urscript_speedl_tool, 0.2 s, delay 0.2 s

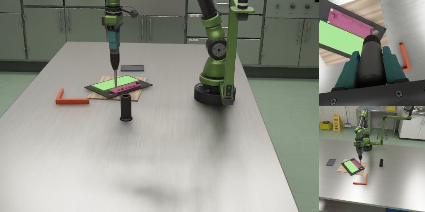R -173 492 1829, 0 100 -1, -19 -1 -98, 37. Camera 712, 0 38 92, 100 -1 0

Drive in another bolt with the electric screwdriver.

speedl(in_tool([-0.011, 0.001, -0.009, 0.00, 0.00, 0.00]), a=5)
rq_move(178)
